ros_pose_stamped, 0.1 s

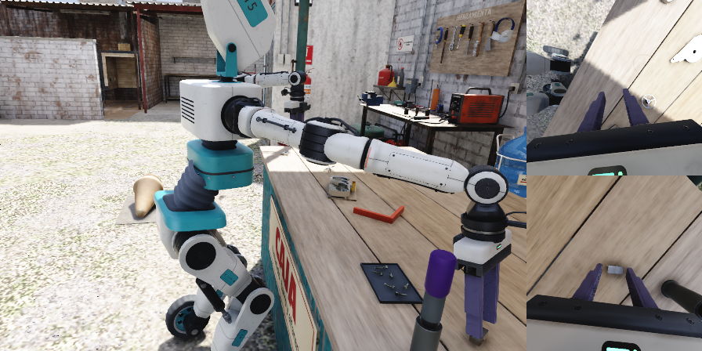R 256 -848 38, 3 -19 -98, -98 -21 1, 53. L 477 187 164, 5 -1 -100, 93 37 5, 39. Base. Camera -343 -1133 479, 42 85 -31, 90 -44 3
right_pose: {position: {x: 0.2558, y: -0.8479, z: 0.0385}, orientation: {x: 0.773, y: -0.627, z: 0.071, w: 0.063}}
right_gripper: {position: 0.0530}
left_pose: {position: {x: 0.4770, y: 0.1868, z: 0.1644}, orientation: {x: 0.561, y: 0.827, z: 0.012, w: 0.025}}
left_gripper: {position: 0.0392}
base: {forward: 0.0000, left: 0.0000, turn_left: 0.000}

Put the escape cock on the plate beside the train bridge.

right_pose: {position: {x: 0.2554, y: -0.8475, z: 0.0241}, orientation: {x: 0.772, y: -0.627, z: 0.075, w: 0.062}}
left_pose: {position: {x: 0.4771, y: 0.1867, z: 0.1644}, orientation: {x: 0.561, y: 0.827, z: 0.012, w: 0.024}}
base: {forward: -0.0001, left: -0.0001, turn_left: 0.000}
